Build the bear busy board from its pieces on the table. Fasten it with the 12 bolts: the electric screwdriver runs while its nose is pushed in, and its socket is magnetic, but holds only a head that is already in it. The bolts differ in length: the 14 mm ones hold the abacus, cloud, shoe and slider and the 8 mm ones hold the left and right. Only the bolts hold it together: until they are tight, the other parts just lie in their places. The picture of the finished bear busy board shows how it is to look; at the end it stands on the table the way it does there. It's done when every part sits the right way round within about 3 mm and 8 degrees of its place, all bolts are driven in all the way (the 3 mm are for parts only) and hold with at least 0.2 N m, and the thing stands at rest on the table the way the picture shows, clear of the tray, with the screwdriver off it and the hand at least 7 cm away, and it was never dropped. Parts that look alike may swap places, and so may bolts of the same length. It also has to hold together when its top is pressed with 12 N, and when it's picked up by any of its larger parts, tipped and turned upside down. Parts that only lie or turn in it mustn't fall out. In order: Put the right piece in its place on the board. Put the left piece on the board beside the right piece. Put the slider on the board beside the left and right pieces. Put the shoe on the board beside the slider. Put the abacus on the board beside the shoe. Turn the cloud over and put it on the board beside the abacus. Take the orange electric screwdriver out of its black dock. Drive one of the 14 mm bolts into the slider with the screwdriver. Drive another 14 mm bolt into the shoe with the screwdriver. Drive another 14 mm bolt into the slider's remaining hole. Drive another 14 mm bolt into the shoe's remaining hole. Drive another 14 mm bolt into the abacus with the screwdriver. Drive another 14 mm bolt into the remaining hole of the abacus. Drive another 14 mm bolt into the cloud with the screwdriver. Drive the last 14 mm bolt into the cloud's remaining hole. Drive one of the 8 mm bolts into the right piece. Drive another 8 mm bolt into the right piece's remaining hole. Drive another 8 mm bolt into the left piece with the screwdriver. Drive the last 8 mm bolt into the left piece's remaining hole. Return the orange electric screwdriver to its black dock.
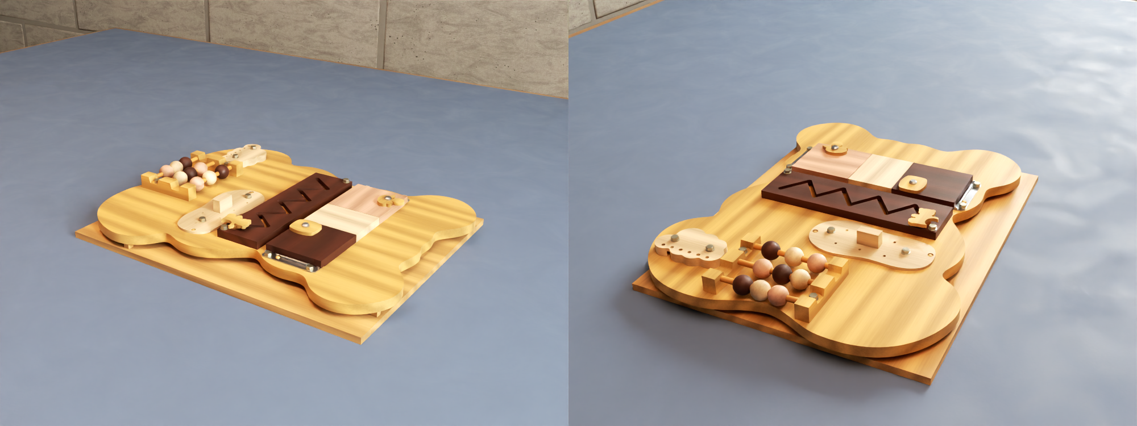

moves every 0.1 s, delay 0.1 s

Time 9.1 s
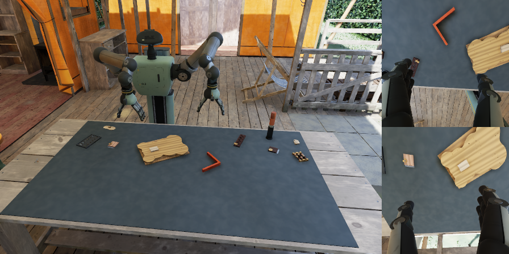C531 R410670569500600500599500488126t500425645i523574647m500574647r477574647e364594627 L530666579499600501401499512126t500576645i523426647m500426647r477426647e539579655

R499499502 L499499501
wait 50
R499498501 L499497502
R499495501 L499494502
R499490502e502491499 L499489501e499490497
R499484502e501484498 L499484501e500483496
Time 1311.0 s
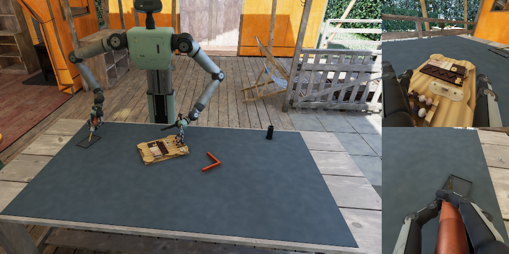C531 R326725630499560420401489493024t500488642i523491643m500530648r477497645e290617701 L463721602430521432430500572126t500576645i523398630m500426647r477398629e552652692

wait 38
R501499500
R501500497
R500501493
R499503490
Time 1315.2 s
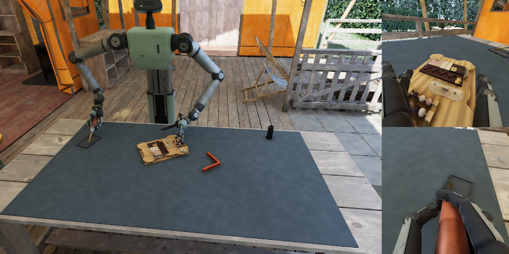C531 R326725628499560420401489493024t500488642i523491643m500530648r477497645e290618700 L463721602430521432430500572126t500576645i523398630m500426647r477398629e552652692

R499504490500499500500
R499504492
R499504495
R500504498
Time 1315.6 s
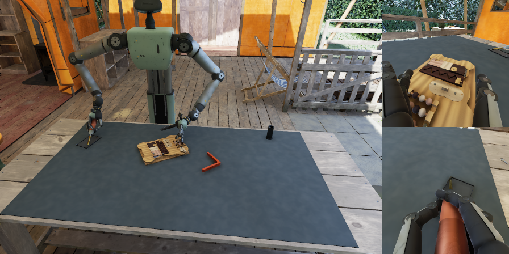C531 R325728624500560420401490492024t500488642i523491643m500530648r477497645e291620699 L463721602430521432430500572126t500576645i523398630m500426647r477398629e552652692

R501503499
R502501498
R503500497
R502500496
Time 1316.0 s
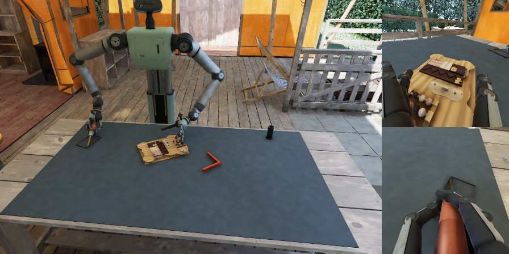C531 R326729622500560420401490492024t500488642i523491643m500530648r477497645e292621698 L463721602430521432430500572126t500576645i523398630m500426647r477398629e552652692

R502499497501500501500
R501498498
hold
hold
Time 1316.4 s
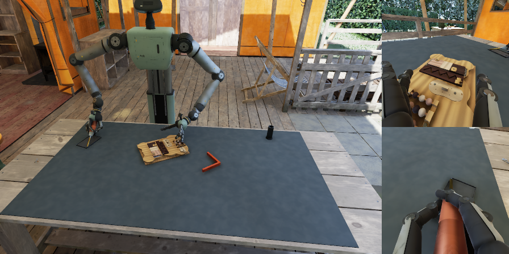C531 R326729621499561420401489492025t500488642i523491643m500530648r477497645e292622698 L463721602430521432430500572126t500576645i523398630m500426647r477398629e552652692

R501499500
hold
hold
hold
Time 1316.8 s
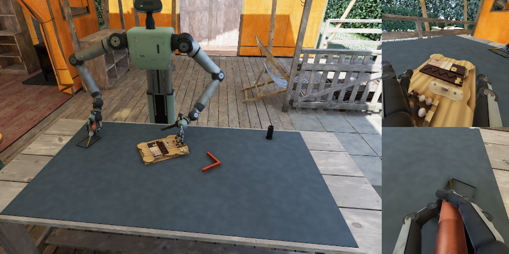C531 R326729621499561420401489492025t500488642i523491643m500530648r477497645e292622698 L463721602430521432430500572126t500576645i523398630m500426647r477398629e552652692

hold
hold
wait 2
R501499500
R501499500500499501500
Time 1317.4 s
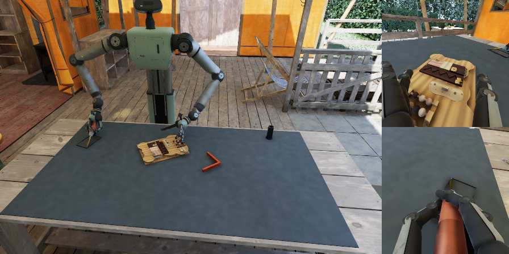C531 R326729621499561420401489492025t500488642i523491643m500530648r477497645e292622698 L463721602430521432430500572126t500576645i523398630m500426647r477398629e552652692

R500500500501495507500
R500500501501492513500
R500500500501491516500
R500501501501491516500
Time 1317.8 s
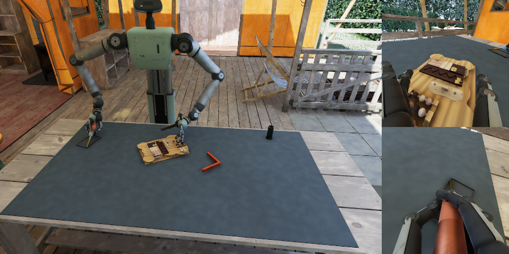C531 R325730621496561421405473483025t500488642i523491643m500530647r477497645e292623697 L463721602430521432430500572126t500576645i523398630m500426647r477398629e552652692

R500500501501490516500r500499500
R500500502502490516500
R500500501502491516500
R500501501501491516500
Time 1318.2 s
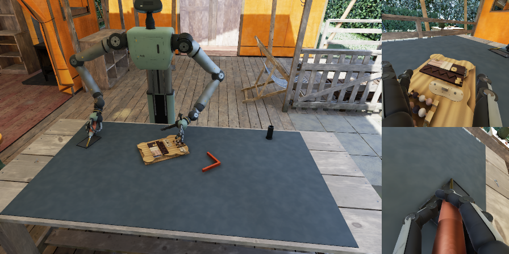C531 R325730621492561421418451470025t500488643i523490643m500530647r477497645e292624697 L463721602430521432430500572126t500576645i523398630m500426647r477398629e552652692

R500500501501491516500
R500500500501491516500
R500500500501491516500
R499500500501490516500
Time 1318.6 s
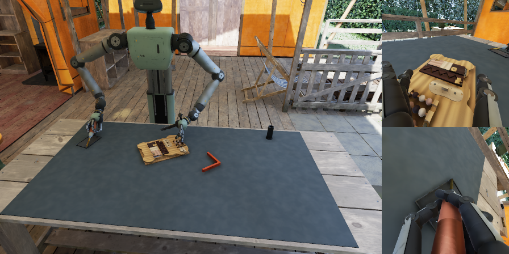C531 R324731621488560421437433459025t500488643i523490643m500530647r477497645e294626696 L463721602430521432430500572126t500576645i523398630m500426647r477398629e552652692

R499500500502491516500
R499499500501491516500
R499499500501491516500
R499500500501492513500
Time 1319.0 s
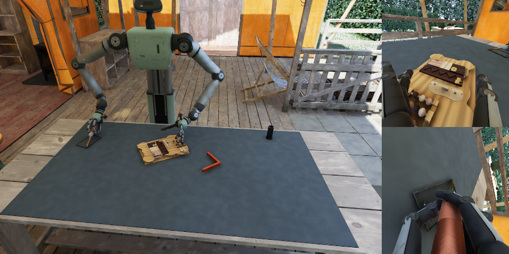C531 R324731622484558420462422451025t500488643i523490643m500530647r477497645e295629696 L463721602430521432430500572126t500576645i523398630m500426647r477398629e552652692

R501499500500499501500
R502499499500506489500
R502499499500508484500
R502498499499509483500
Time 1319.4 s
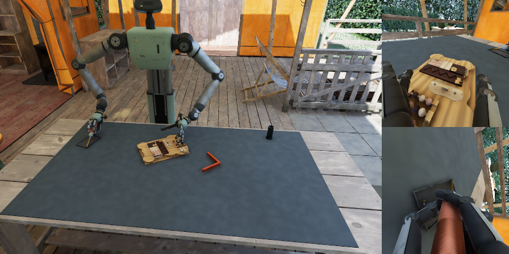C531 R324731621486559420453425453025t500488643i523490642m500530647r477497645e294628696 L463721602430521432430500572126t500576645i523398630m500426647r477398629e552652692

R502498499499509483500
R501498499500509483500
R501498499500509483500
R502498499499509483500
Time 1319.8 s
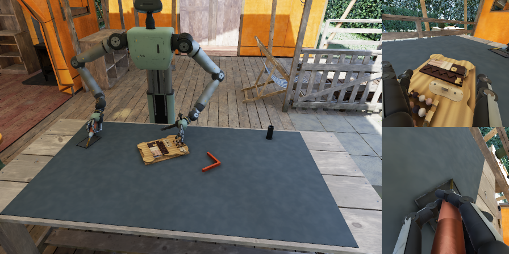C531 R325731621490561421430439462025t500488643i523490642m500530647r477497645e293626697 L463721602430521432430500572126t500576645i523398630m500426647r477398629e552652692

R502498499499509483500
R501498499499509483500
R501498499499509483500
R501498499500509483500
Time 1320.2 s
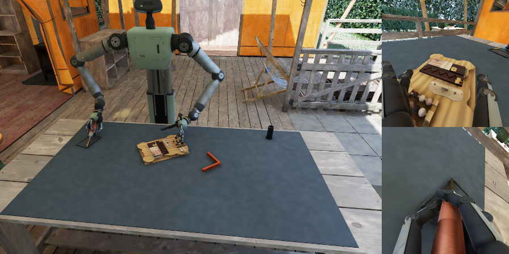C531 R325730621494561421413458475025t500488643i523490642m500530647r477497645e293624698 L463721602430521432430500572126t500576645i523398630m500426647r477398629e552652692

R501498499500509483500
R501498499500509482500
R501498499499509482500
R501498499499509485500
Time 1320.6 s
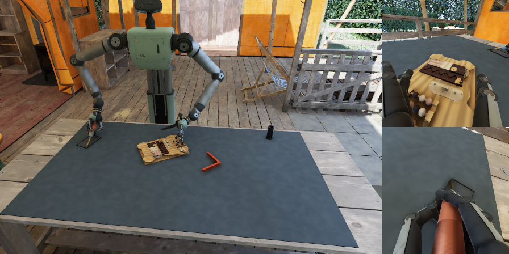C531 R326730621498561420403481487025t500488643i523490642m500530647r477497645e292623699 L463721602430521432430500572126t500576645i523398630m500426647r477398629e552652692

R501498499500505491500
Rr500499499
hold
R500499500
hold
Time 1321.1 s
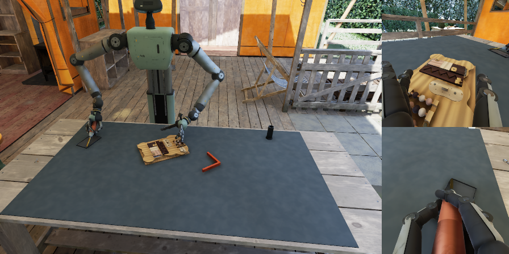C531 R326729620499560420401488492025t500488643i523490642m500530647r477497645e292622699 L463721602430521432430500572126t500576645i523398630m500426647r477398629e552652692

hold
Re509512544
hold
hold
hold
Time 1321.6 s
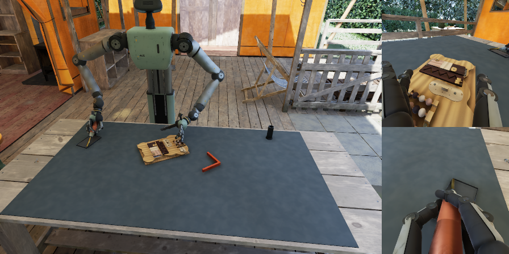C531 R326730621499560420401488492025t500488643i523490642m500530647r477497644e294626709 L463721602430521432430500572126t500576645i523398630m500426647r477398629e552652692

hold
hold
hold
hold
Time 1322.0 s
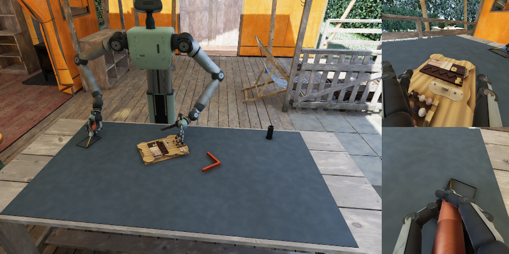C531 R326729620500560420401489492025t500488643i523490642m500530647r477497644e294625710 L463721602430521432430500572126t500576645i523398630m500426647r477398629e552652692

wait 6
Rt500522488
R500497502
R499495504501500499500
R499492506
R498487506501499501500
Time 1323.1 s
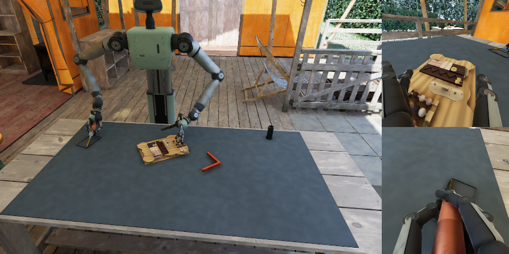C531 R326728621500561421401490492025t500488643i523490642m500530647r477497644e293623710 L463721602430521432430500572126t500576645i523398630m500426647r477398629e552652692

R499483505501497504500
R499481500504490513500
R499481494507483521500
R498482487509477527500
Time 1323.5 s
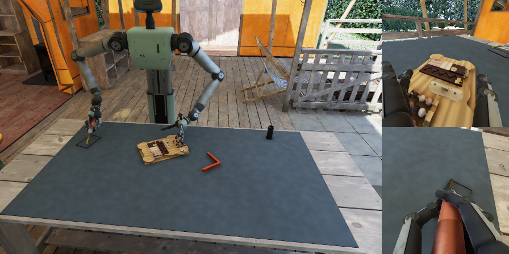C531 R325722622500565424405477480025t500488643i523490642m500530647r477497644e290614707 L463721602430521432430500572126t500576645i523398630m500426647r477398629e552652692

R497485485510473530500
R497484483511470531500
R497484484512468530500
R496484485512467529500
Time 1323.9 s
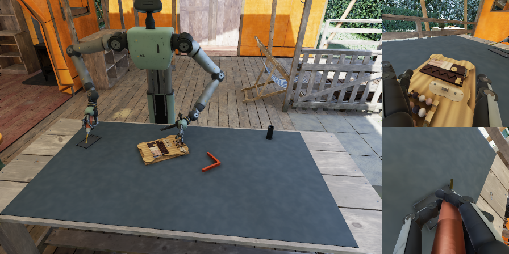C531 R323716615498576435440447440025t500488643i523490642m500530647r477497644e287606703 L463721602430521432430500572126t500576645i523398630m500426647r477398629e552652692

R496485485512466527500
R496485485513465525500
R496485484513463524500
R496484484513463522500r500500501
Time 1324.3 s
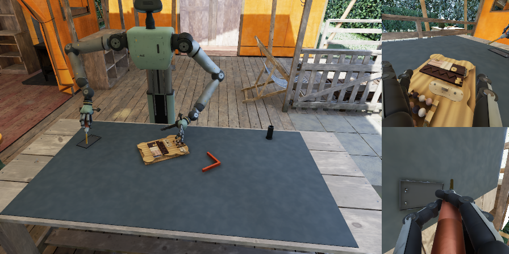C531 R321710608496586449503449414025t500488643i523490642m500530647r477497644e287606698 L463721602430521432430500572126t500576645i523398630m500426647r477398629e552652692

R497485485513464520500
R497485484513462519500
R498486484514459517500r500499499
R498486484514460515500r500498499
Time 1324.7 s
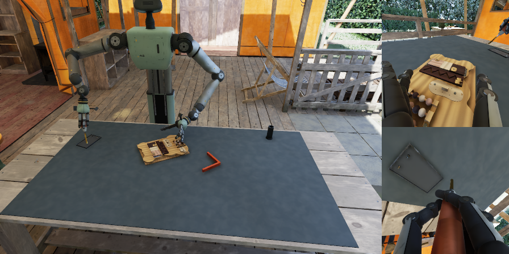C531 R319704601494593464564476427025t500488643i523490642m500530647r477498646e290615689 L463721602430521432430500572126t500576645i523398630m500426647r477398629e552652692

R498487485514461513500
R498488485513461511500r500499499e510504460
R498488486513463509500e508491460
R499489489510472507500e507488468
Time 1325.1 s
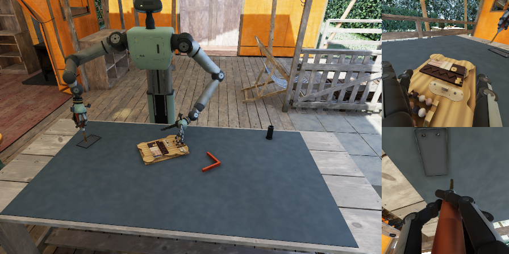C531 R317699594493598480597502475025t500488643i523490642m500530647r477497645e294617672 L463721602430521432430500572126t500576645i523398630m500426647r477398629e552652693

R500492493506483504500r500499500
R501496499503492501500e502496490
hold
Rm500467488r500498499
